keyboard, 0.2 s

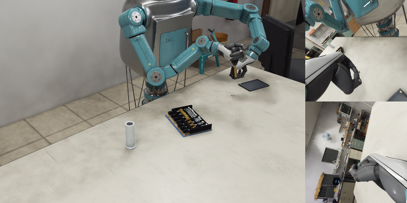R 431 506 1423, 95 -28 -13, -1 42 -91, 0, tips 36 63 103, 20 34 72, 6 33 71. L 456 749 1614, -1 100 1, 92 0 40, 0, tips 18 -41 105, 19 -53 107, 6 -45 63. Base. Camera 823, 0 48 88, 100 0 0

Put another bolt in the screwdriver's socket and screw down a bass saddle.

L> a2 r1 s7 q8
